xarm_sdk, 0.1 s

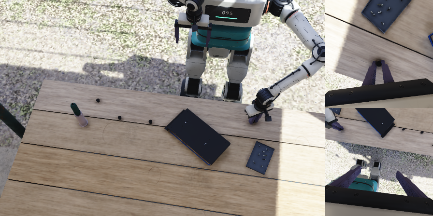R 267 -144 356, 0 0 -100, 0 -100 0, 128. L 471 212 22, 0 0 -100, 51 -86 0, 18. Base. Camera 1278 -70 1661, -44 -11 -89, -16 99 -4
right.set_servo_cartesian([267.3, -143.6, 356.2, 179.8, 0.0, 0.2])
right.set_gripper_position(850)
left.set_servo_cartesian([470.7, 211.6, 22.1, 179.8, 0.1, 30.4])
left.set_gripper_position(117)
base.move(0.0, 0.0, 0.0)

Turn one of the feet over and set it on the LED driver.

right.set_servo_cartesian([270.3, -143.9, 355.2, 181.3, -0.4, -1.8])
right.set_gripper_position(810)
left.set_servo_cartesian([470.2, 210.0, 30.0, 178.8, 1.2, 30.4])
left.set_gripper_position(3)
